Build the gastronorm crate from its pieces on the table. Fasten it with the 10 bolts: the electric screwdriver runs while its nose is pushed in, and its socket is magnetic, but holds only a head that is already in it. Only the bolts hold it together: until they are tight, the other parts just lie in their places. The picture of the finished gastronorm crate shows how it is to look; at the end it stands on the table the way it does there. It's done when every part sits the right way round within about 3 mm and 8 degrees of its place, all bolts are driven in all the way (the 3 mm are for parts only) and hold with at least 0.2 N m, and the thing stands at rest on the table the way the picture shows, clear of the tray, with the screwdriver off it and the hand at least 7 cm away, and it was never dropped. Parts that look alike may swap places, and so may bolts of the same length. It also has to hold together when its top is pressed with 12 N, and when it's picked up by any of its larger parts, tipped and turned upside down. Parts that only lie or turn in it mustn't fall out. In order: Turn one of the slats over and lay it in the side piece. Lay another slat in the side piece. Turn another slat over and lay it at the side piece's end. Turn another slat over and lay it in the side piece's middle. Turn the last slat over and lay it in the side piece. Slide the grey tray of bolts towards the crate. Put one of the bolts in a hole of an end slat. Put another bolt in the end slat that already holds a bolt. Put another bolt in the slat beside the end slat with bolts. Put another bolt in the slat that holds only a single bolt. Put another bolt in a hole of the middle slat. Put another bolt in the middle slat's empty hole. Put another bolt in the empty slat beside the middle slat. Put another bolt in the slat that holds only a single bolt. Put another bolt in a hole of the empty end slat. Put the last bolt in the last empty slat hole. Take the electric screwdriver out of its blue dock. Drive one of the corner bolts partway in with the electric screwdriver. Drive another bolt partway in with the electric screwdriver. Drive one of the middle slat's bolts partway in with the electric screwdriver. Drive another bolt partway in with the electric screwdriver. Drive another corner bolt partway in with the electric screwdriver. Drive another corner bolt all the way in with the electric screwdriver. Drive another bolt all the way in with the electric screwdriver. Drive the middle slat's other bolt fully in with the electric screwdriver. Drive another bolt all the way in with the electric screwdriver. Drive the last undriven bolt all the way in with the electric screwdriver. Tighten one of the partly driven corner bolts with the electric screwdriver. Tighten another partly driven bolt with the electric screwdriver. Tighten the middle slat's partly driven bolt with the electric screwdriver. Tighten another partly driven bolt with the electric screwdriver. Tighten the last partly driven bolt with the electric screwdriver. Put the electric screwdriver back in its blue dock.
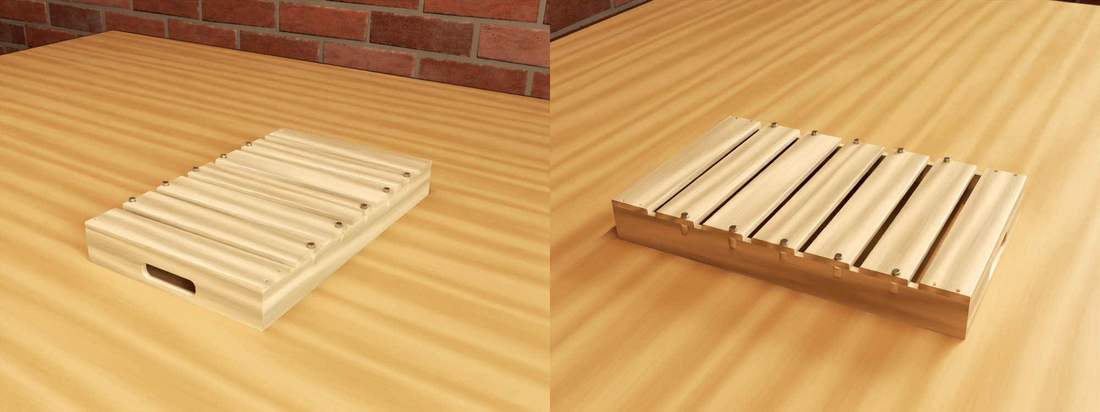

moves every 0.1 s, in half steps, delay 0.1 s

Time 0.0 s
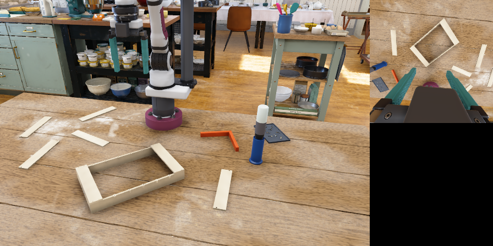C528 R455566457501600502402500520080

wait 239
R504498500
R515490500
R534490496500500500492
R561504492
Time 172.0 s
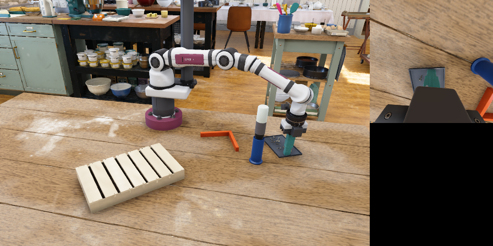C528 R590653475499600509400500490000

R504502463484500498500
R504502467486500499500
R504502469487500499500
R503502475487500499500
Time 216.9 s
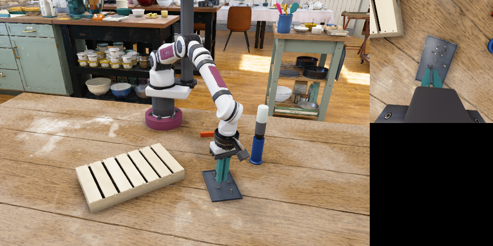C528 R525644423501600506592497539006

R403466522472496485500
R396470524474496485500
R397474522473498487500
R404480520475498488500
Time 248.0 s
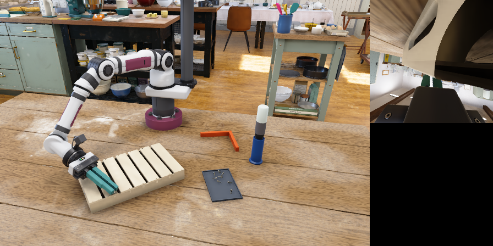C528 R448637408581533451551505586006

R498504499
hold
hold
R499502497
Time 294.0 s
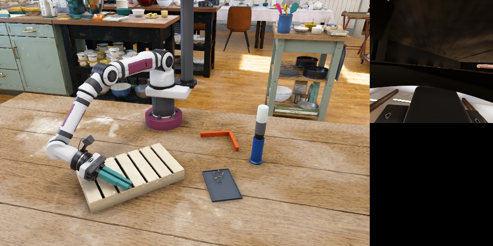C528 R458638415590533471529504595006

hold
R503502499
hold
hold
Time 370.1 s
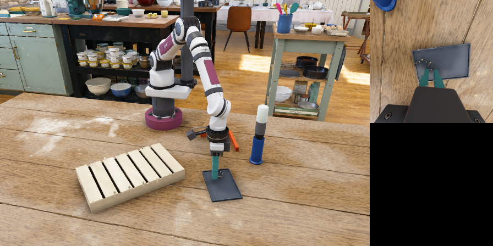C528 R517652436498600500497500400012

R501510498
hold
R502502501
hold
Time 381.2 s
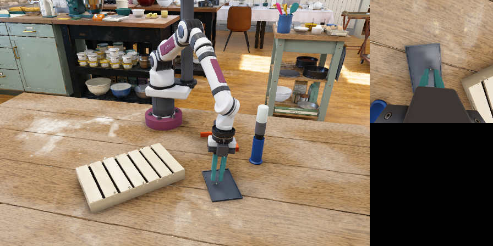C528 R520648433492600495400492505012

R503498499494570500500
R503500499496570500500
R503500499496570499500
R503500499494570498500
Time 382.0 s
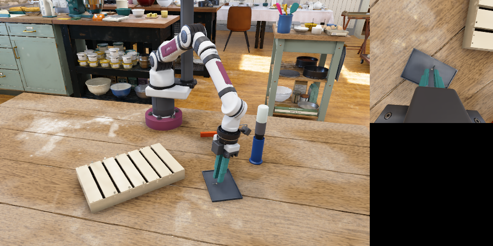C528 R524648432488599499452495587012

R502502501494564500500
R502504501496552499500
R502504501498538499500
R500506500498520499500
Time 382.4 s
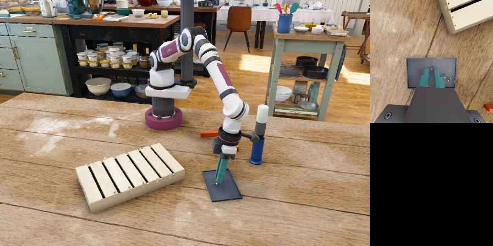C528 R525649431487599501494498600012

R500508500
R500506500
R500502500500500500500
hold
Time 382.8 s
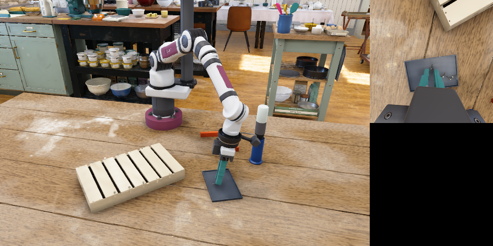C528 R525650430488599501503499600012

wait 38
R500504500500502500500
R500514500500508500500
R500518500500510500500
R500514500
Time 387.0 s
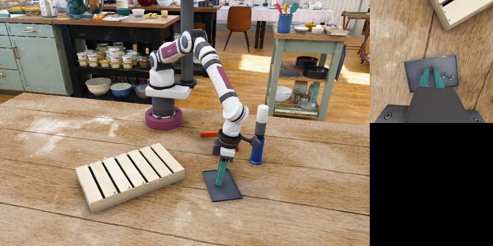C528 R525651430488599502506499600012

R500508500
hold
hold
hold
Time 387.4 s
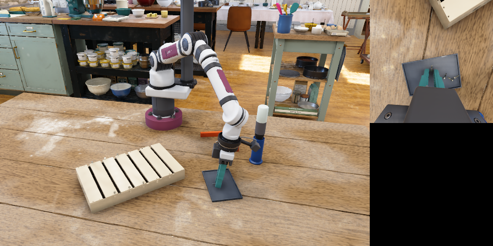C528 R525653430488599502508499600012

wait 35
R500500500500500500497
hold
hold
hold
R500500500500500500492
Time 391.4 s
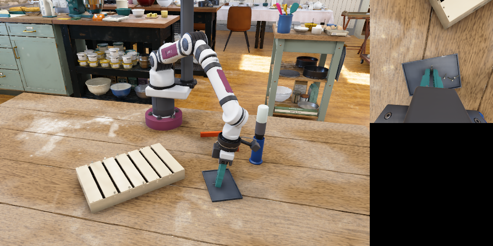C528 R525653430488599502508499600008

hold
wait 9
R500498500
R500484500
R494468504500500496500
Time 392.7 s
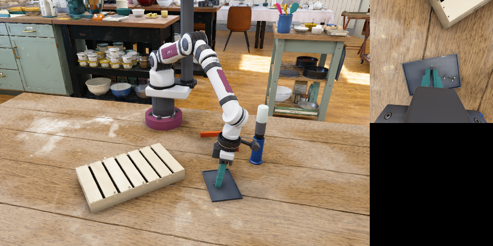C528 R525653430488599502508499600006

R473450513498500482500
R450440523498502467500
R430442530497502458500
R419452537498500456500
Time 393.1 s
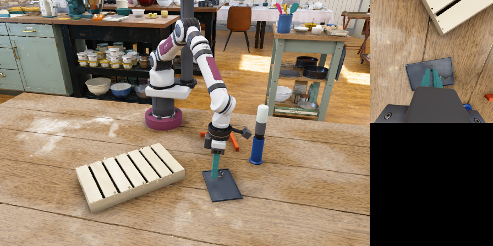C528 R521644433500600500508500600006

R416464538497500458500
R419474537498502461500
R420480539499502463500
R417482541499500465500
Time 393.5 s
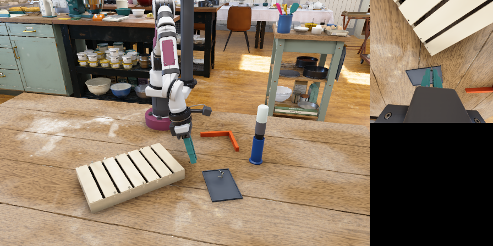C528 R505634440531595496510501600006

R412484543498500463500
R408486543496500460500
R404488542497500458500
R404492542497500458500
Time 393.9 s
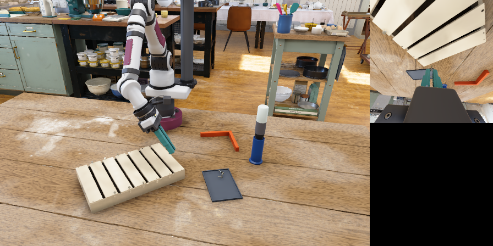C528 R487630448555583493511501599006

R403496544496500455500
R404500546497500454500
R404506546496500451500
R410514542495500453500
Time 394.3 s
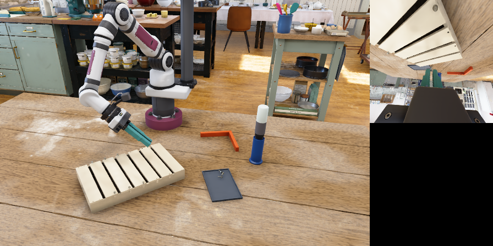C528 R467627457578561490512502599006

R429524532496500460500
R453532522499500470500
R477532510498500482500
R493526502
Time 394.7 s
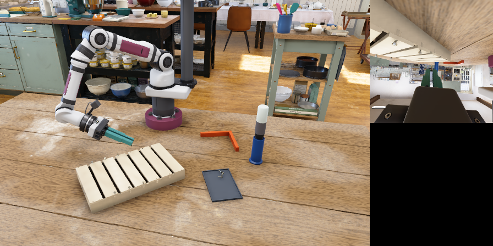C528 R452630464593536488512501599006

R498520499
R497514501
hold
R500502500
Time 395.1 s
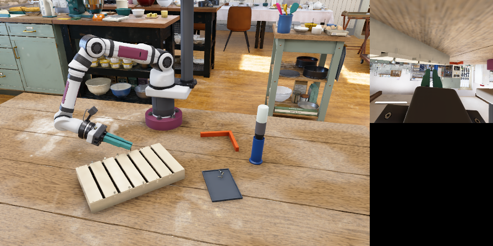C528 R451634464594533488512501599006

hold
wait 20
R498502499
R498506499
R498508499
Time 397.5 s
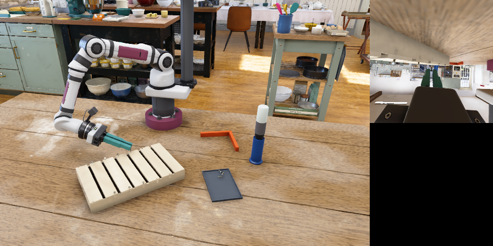C528 R451635464594533488512501599006

R500508500
hold
hold
R500500500
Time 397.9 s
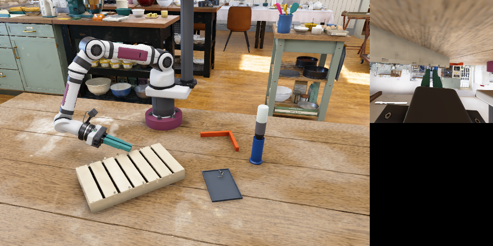C528 R450636464594533488512501599006

hold
hold
hold
hold
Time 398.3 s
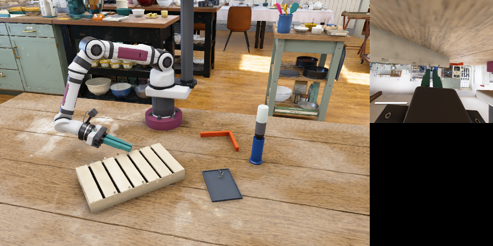C528 R450636464594533488512501599006

hold
R500504500
R500506500
R500508500
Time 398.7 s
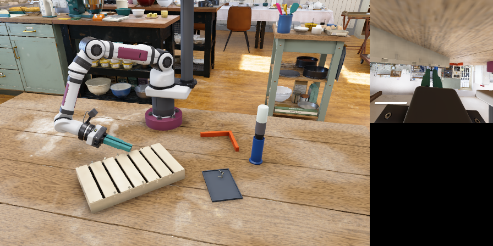C528 R450636464594533488512501599006

R500506500
hold
R497502501
hold
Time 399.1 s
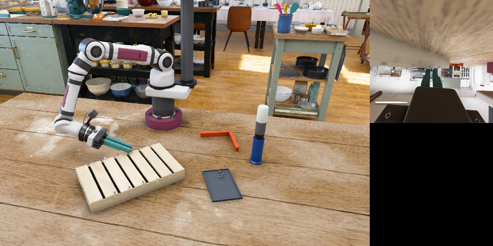C528 R450637464594533488512501599006

R499502497
R501502498
R503502499
hold
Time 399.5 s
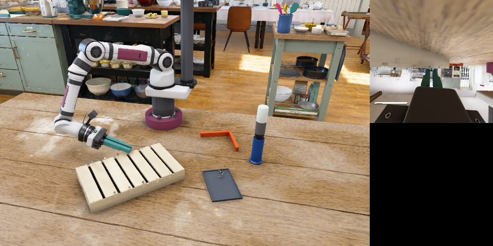C528 R450637464594533488512501599006

R502500501
hold
hold
R500502500
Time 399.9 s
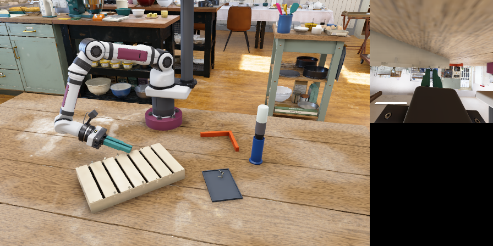C528 R450637464594533488512501599006

hold
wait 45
R502500501500500500515
R502500501500500500506
hold
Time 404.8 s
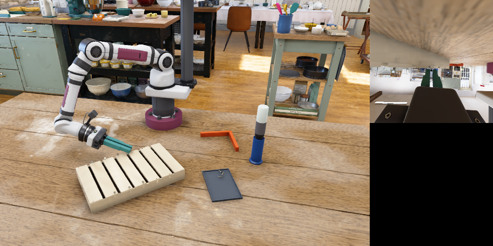C528 R450637464594533488512501599006

R500502500
hold
R500492500499500504500
R503478499495496507500
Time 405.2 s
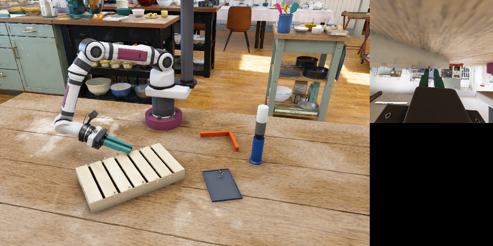C528 R450638464594533488512501599012

R508474497483486515500
R512480496468474526500
R517486496459464533500
R521488495456458534500
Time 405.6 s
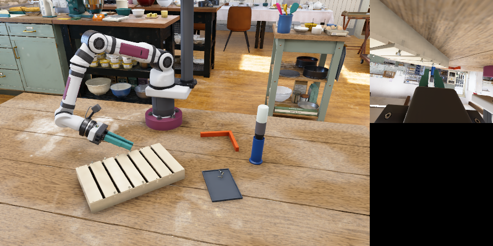C528 R452634464590542492502514599012

R523490496457454533500
R524490494458452531500
R526492493459450529500
R527492491459450527500
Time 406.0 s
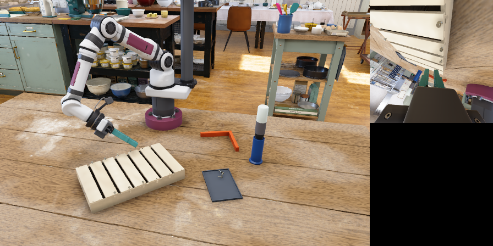C528 R456633465578562502466540585012

R527492491463448524500
R529494492463448524500
R531494493463446522500
R532494491463444522500
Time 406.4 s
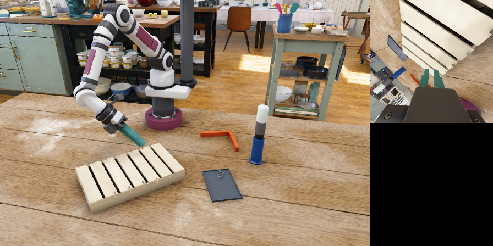C528 R461633464563577509431550553012

R532496491464444520500
R533496492465444518500
R534498490465442518500
R534498490467442517500
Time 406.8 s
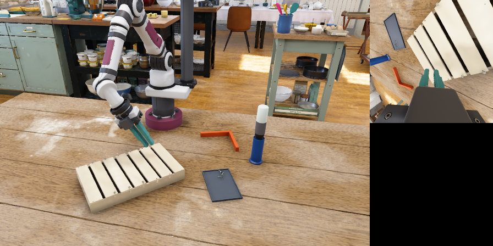C528 R466634462546588509411545507012

R535498492467442517500
R535500492467440517500
R538500491470440516500
R538498491470440516500
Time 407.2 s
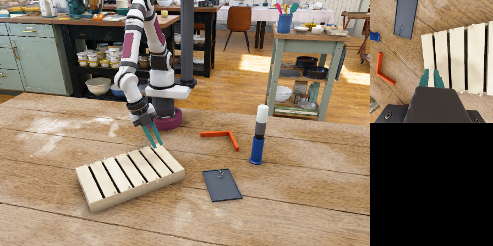C528 R472634459531595503413529460012

R539500494470440516500
R539502494470438516500
R540502492473438515500
R540500490473438515500
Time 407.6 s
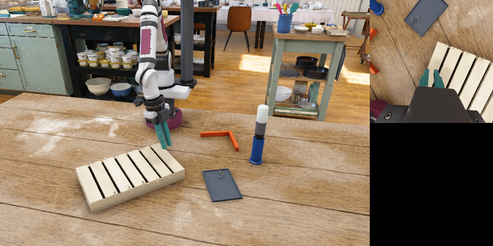C528 R478634456519598493438507422012

R541500488473438515500
R541502488472438517500
R540504490474438518500
R540504490474438518500
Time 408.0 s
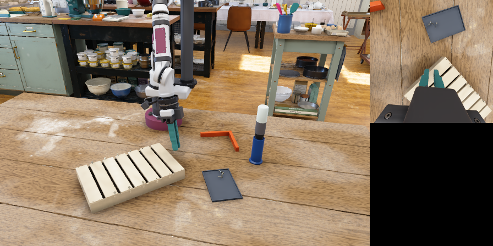C528 R487634452513597481478484404012

R540502490474438518500
R540504490474440518500
R543504489473440519500
R543504489475440520500
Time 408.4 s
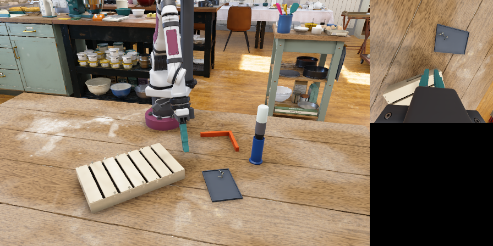C528 R495635449511594468525467409012

R547502490473438519500
R549504491472440521500
R549506491472440521500
R545508490472440523500
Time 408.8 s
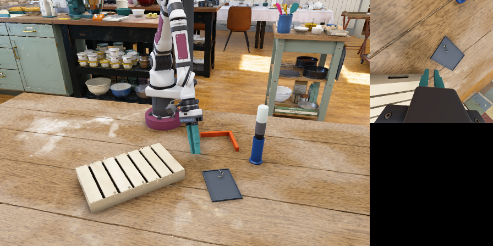C528 R505635445513589456565459436012

R545508490472440523500
R545510490471442525500
R542514491471442525500
R539516494471442525500
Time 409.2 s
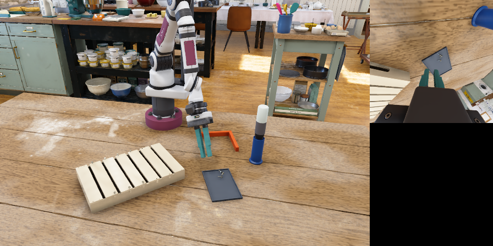C528 R516637443519582446591465478012

R537518493470444527500
R535518492467446528500
R531520493469450524500
R526520495474456522500
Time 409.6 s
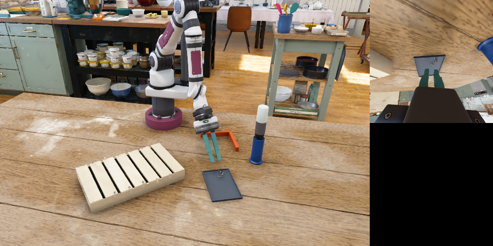C528 R525640442526574438596485523012

R519522497483470517500
R512522496492484510500
R505518498
R502512501
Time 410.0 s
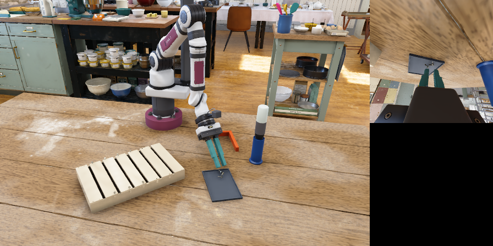C528 R530644441532569435589501545012

R500508500
R500504500502500501500
hold
hold
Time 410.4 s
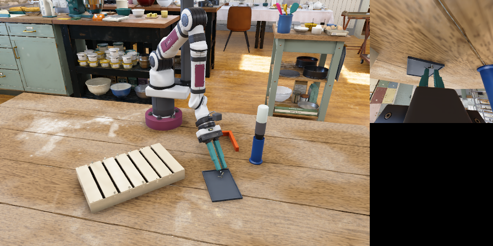C528 R530646441532570436589501546012

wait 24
R500502500
R500508500
R498514499
R498514499500498500500
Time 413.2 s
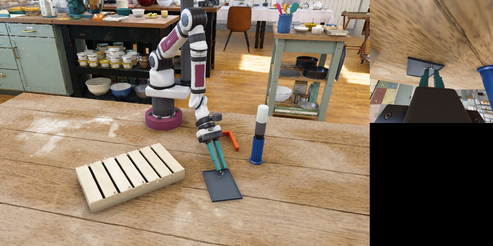C528 R530647441532570436589501546012

R497512501
hold
R500502500
hold
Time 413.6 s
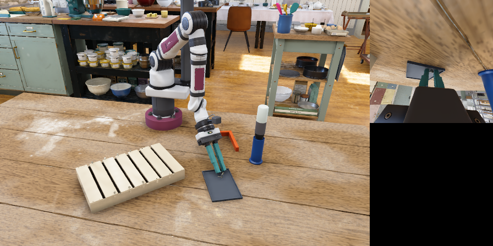C528 R530649441533570436588501547012

hold
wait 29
R500500500500500500497
R500500500500500500507
R500500500500500500490
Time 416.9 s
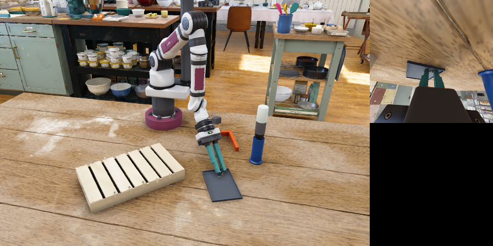C528 R530649441533570436588501547009

R500500500500500500492
hold
hold
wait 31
R500494500501504498500
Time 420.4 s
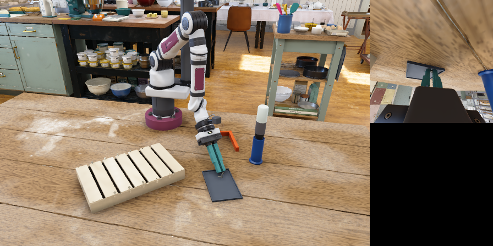C528 R530649441533570436588501547006

R500486500502508494500
R501484498508520486500
R499490497518536475500
R500496496525550469500
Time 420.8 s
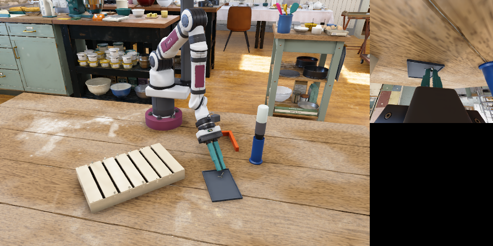C528 R529647441531570436593493537006

R500496496526556467500
R498496493527556465500
R497496492527556465500
R497498492526556467500
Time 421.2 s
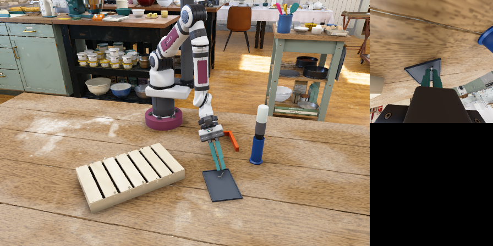C528 R527646439524575439594466496006

R498498495524558466500
R498498493524558466500
R497498492524558466500
R497498490524558466500
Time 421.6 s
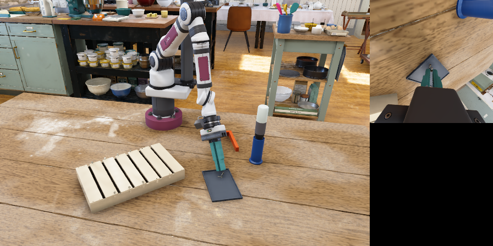C528 R525646438519580444573450453006

R497498492524558466500
R497500492523558468500
R497500492523558468500
R497500492523558468500
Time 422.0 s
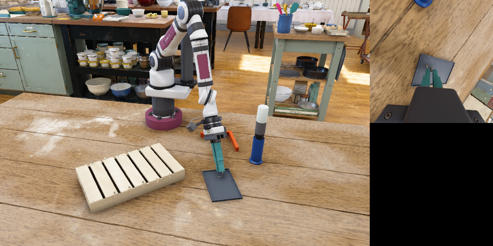C528 R523647437516585450533448421006

R497498492523560468500
R497498492522560470500
R497498490522558470500
R497500490522558470500
